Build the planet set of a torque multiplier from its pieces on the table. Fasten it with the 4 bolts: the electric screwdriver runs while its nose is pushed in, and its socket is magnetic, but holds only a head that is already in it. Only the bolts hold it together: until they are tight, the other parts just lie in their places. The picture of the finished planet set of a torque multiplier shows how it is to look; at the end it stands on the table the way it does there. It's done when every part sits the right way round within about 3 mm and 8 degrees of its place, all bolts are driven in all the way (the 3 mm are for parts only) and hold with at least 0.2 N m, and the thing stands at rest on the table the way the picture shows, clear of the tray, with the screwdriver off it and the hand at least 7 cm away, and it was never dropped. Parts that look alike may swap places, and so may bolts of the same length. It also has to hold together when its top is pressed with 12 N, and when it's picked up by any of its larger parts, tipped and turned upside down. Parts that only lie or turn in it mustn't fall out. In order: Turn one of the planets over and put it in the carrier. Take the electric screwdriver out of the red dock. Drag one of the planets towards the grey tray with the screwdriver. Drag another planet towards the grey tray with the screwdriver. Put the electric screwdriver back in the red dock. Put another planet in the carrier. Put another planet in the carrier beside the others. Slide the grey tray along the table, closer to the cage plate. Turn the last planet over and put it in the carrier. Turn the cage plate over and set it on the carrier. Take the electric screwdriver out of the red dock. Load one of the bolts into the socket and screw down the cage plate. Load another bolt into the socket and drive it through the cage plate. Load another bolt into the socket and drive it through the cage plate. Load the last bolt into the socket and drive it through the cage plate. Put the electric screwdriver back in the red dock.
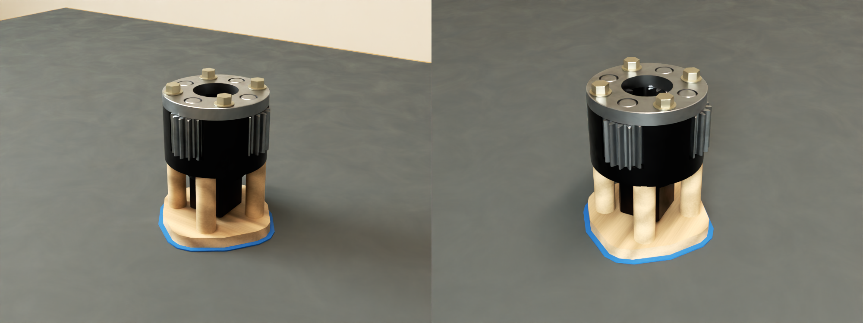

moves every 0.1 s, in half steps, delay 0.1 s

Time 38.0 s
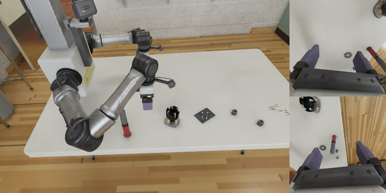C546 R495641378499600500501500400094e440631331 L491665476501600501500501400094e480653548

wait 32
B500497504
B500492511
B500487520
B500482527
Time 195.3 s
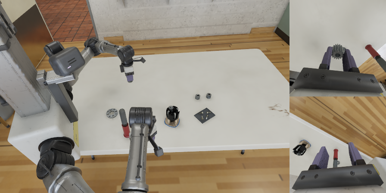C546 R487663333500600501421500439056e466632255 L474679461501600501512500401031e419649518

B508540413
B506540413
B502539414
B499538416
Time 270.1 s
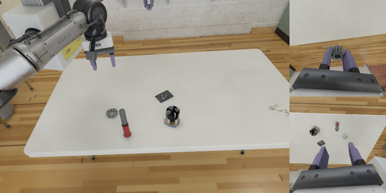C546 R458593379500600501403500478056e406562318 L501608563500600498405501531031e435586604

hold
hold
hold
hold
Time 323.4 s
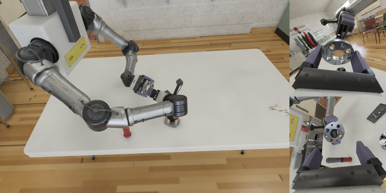C546 R503657403451539578575564515094e446631348 L496661420560470426454563437080e465668535

R487504523e493504496 L511494466500516483500
R495506511 L510496475
hold
L499500502500500500500
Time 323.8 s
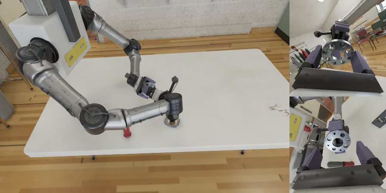C546 R500657407450537579575564517094e445632348 L498660414548463420455568442080e468666531

L501498503
hold
hold
hold
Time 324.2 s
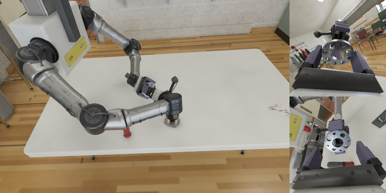C546 R500657407450537579575564517094e445632348 L498659415548463420456568442080e468666532

hold
hold
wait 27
R496504507
R488508521
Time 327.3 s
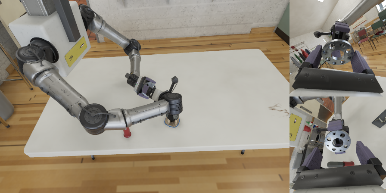C546 R500657407450537579575564517094e445632348 L498659415548463420456568442080e468666532

R486512527
R486510524
R489508519
R489508517
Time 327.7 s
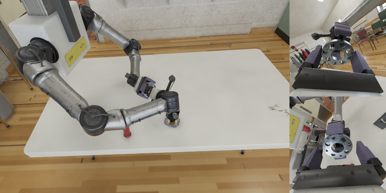C546 R497660413450537579575564517094e444635348 L498660415548463420456568442080e468666532

R492506512
R497502505
hold
R501498498500500500474
R500500500
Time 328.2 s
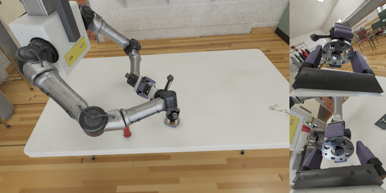C546 R496660414450537579575564517094e443635347 L498659415548463420456568442080e468666532

R500500500
hold
hold
hold
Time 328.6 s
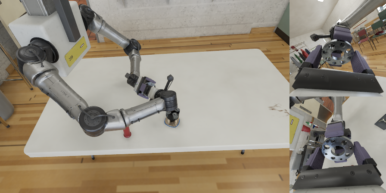C546 R496660414451537579575564517080e443636347 L498659415548463420456568442080e468666532

L500500500
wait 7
L500500500500500500514
hold
hold
hold
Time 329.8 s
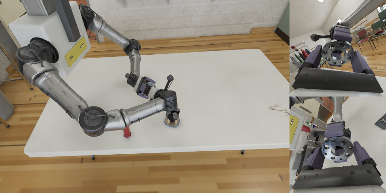C546 R496660414450537579575564517080e443636347 L498659415548463420456568442092e468666532

hold
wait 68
R502498497 L498504506
R508494488 L494518527502500508500
R517494482497500501500 L495534550504502519491
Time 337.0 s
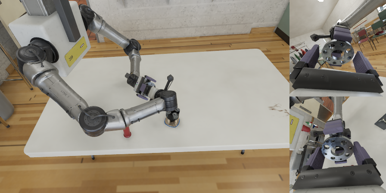C546 R496660413450537579575564517080e443635348 L497661417549464420454567442094e467666534

R529504486489500498500 L515552563508504542500e492488565
R539516493480502494500 L534562564511504563483
R546526500471504493500 L544560556509502572500e506470555
R545530501465506491500 L541560547509496572477
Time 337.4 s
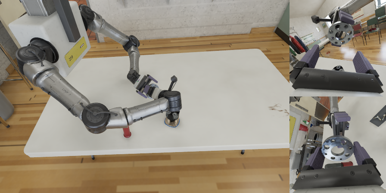C546 R503662411452546575577563510080e449631352 L501672429555487418432550446087e466662547

R541532504463508490500 L536558544509492572500e529452529
R535530505462508489500 L534556542511486573487
R534528506463508487500e522472517 L535552545511480573500
R534528506465510488500 L530548545511476570492
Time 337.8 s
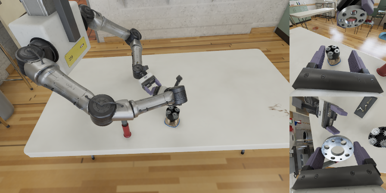C546 R511669412461569561582557489080e454626357 L509684438559523423419512442061e472652553

R532528507465510488500 L530546542510472567500
R530528509464510485500 L531546540511466566493e534448492
R530526509464510485500 L532546539512462564500
R532524507466510486500 L532546539515460561492
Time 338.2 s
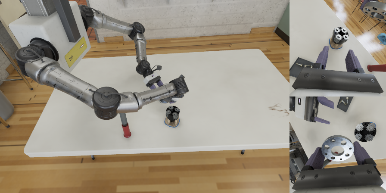C546 R518675414472586543585542469080e458622362 L515694448555557439437480425046e479641552

R530526509467510485500 L529548543517456557500
R530530509467512485500 L528546548516450554492
R530532509465512484500 L527548550518448551500e518486474
R532534507468512483500 L530548549520446545492
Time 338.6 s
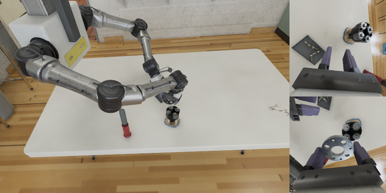C546 R524682416485597521585523454080e461620369 L521705457542583463478470407029e483637547

R530534506472510484500 L534548550524444540500
R525534505476508486500e514500541 L535554552525442538493
R517534507482506490500 L535560555526444532500
R513530506492504494500 L533560554525452524500
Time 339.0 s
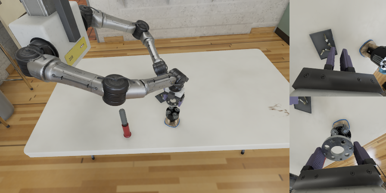C546 R531690418498600501583502445080e464621378 L528717470521598497531490405014e485640538

R506524502497502498500 L525552538517466514500
R501516498 L514540522510482507500
R498508499 L508520510505492503500
R500502500 L505506503502498501503
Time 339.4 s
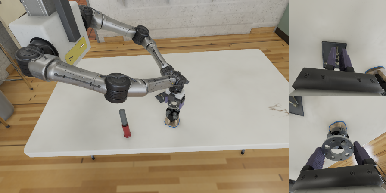C546 R531695418499600499583501444080e464623380 L532726476513599508547501412014e484644531

hold
hold
hold
L500498500500500500496
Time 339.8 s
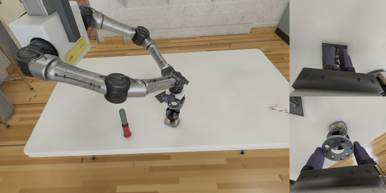C546 R531695418499600499583501444080e464623380 L532726476513599508547501412017e484644531

L500498500
hold
L500500500500500500506
hold
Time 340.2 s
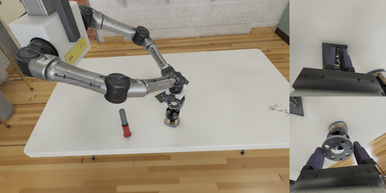C546 R531695418499600499583501444080e464623380 L532726476513599508547501412013e484644531

hold
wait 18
R499510497
R496534492
R492548490
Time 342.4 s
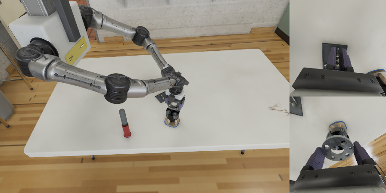C546 R531699417499600499583501444080e464625381 L532726476513599508547501412013e484644531

R491544492
R497530493
R499520497
R501514498
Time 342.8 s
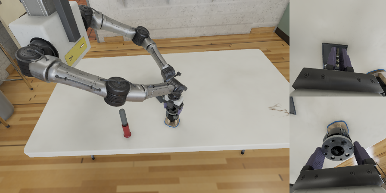C546 R530705416499600499583501444080e463630382 L532726476513599508547501412013e484644531

R500514500
R500512500
hold
R500502500
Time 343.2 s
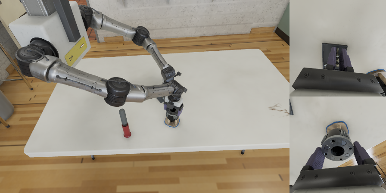C546 R530707416499600499583500444080e462631383 L532726476513599508547501412013e484644531

hold
hold
hold
R500504500500500500514
R500504500500500500512
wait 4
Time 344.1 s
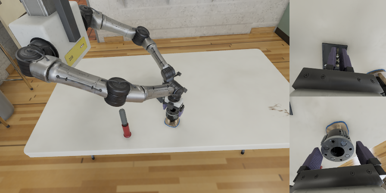C546 R530708416499600499583500444092e462632384 L532726476513599508547501412013e484644531

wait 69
R497494501
R491470499e502474472
R481446492500500500495
R454436483
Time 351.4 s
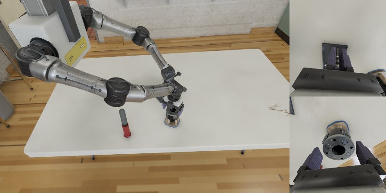C546 R529704416499600499583500444092e462627378 L532726476513599508547501412013e484644531

R426438477500498500490
R415442472e468450401
R416444470502496501490
R418448471501496503500
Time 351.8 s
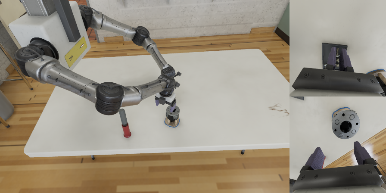C546 R514690410500600499583499445078e456616357 L532726476513599508547501412013e484643531

R416450470501496503494
R411450471
R407448473500496500495e451462433
R408448472499496502500
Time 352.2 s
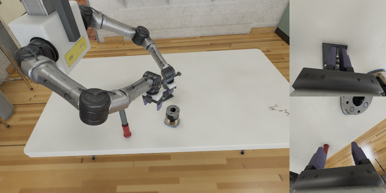C546 R493678403500600499585499448065e446609341 L532726476513599508547501412013e484643531

R409448470501496503495
R408456472501496503500
R407462473500496500496
R411466474e442476454
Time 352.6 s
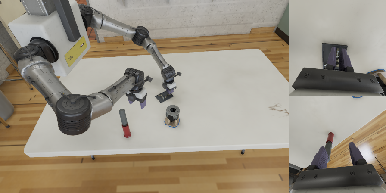C546 R476669398500600499586500450056e434603329 L532726476513599508547501412013e484643531

R418472476501498503500 Le504496501
R438494485501498503500
R464512493
R484516499
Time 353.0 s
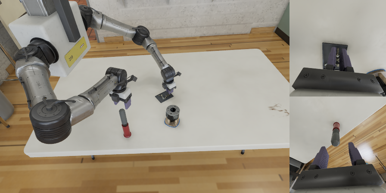C546 R460666394500600499587500451056e425601322 L532726476513599508547501412013e485643531

L500500500
hold
hold
hold
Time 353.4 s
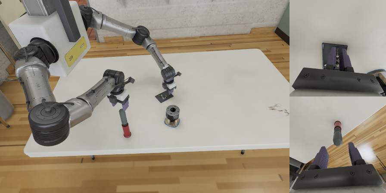C546 R459667393499600499587500451056e425602322 L532726476513599508547501412013e485643531

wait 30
R500502500
R500516500
R502540501
R502552501499500502500
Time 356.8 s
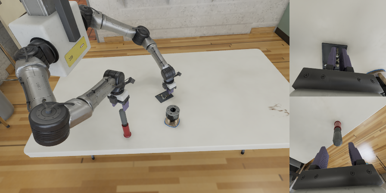C546 R459671394499600499587500451056e426604323 L532726476513599508547501412013e485643531

R501550503
R500548500
R499552497
R499550497
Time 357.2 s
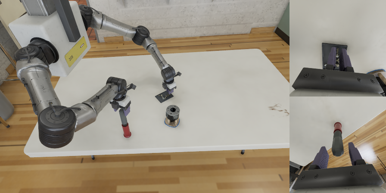C546 R460681394498600499587501451056e427610324 L532726476513599508547501412013e485643531

R500546500
R500532500
R500514500
hold
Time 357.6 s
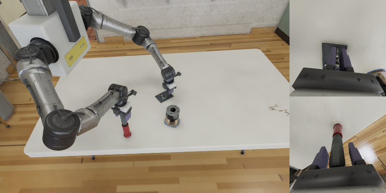C546 R459689393498600499587501451056e427614325 L532726476513599508547501412013e485643531

R500500500500500500460
R500500500500500500460
R500500500500500500460
R500500500500500500460
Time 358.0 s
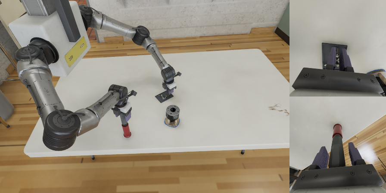C546 R459689393498600499587501451043e427614325 L532726476513599508547501412013e485643531

R500498500500500500467
hold
hold
hold
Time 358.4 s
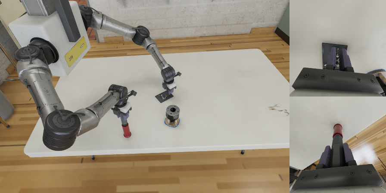C546 R459689394498600499587501451032e427614325 L532726476513599508547501412013e485643531

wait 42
L501502498
L503512499498498499500
L506522499498496499500
L504524498501496498500
L502520497
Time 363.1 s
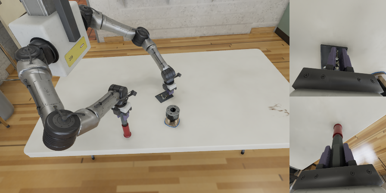C546 R459689394498600499587501451032e427614325 L533729475513599508549501413013e484645529

L501518498
L503514499
L503508499
hold
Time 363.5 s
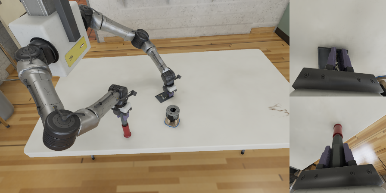C546 R459689394498600499587501451032e427614325 L533733475513599509549501413014e483647527

hold
L500500500500500500487
hold
hold
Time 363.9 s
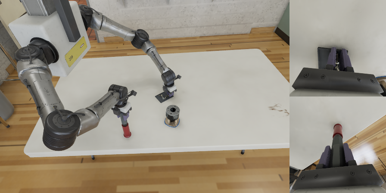C546 R459689394498600499587501451032e427614325 L533733475513599509549501413007e483647527

hold
hold
hold
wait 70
R501494498 L502498501
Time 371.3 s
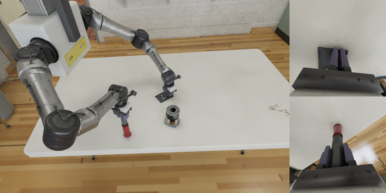C546 R459689394498600499587501451032e427614325 L533733475513599509549501413005e483647527

R503472499 L500486500
R501446498 L499472497496498502500
R498424499 L500460486485492504500
R494416498e489452488 L498454474474486506500
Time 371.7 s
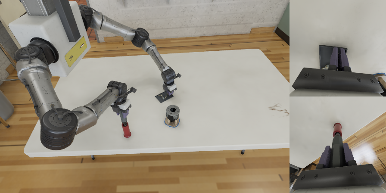C546 R459679393498600499587501451032e426609323 L533727474512599504551498414005e484645530

R496412499 L495460468466482511500
R502414504 L496470466464480514500
R513416509500502500500 L496478466463480516500
R529424517500506500500 L496478466463480516500
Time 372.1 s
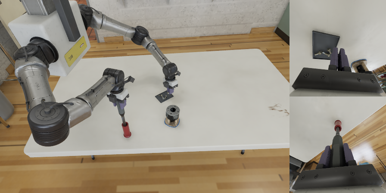C546 R460659395498600499587501450032e425600322 L532720466503597476565480427005e483645535

R559446535501514498500e550466534 L495480468463480519500e493512514
R582470553501522498500 L495480468465480520500
R592482557501526498500 L499480470467482521500
R588486552501530498500 L496480471465482522500
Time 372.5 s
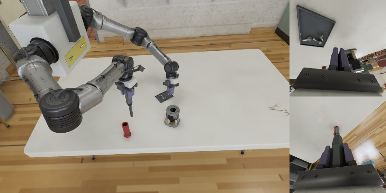C546 R475653404499600500579501439032e438595332 L531715460495589455577474442005e481648537

R584490547499534497500 L492480468464484524500
R581490548499534497500 L494480467466484525500
R584488550501536498500e553492565 L495480468468484526500
R590488549501536498500 L495480468469486527500e490522483
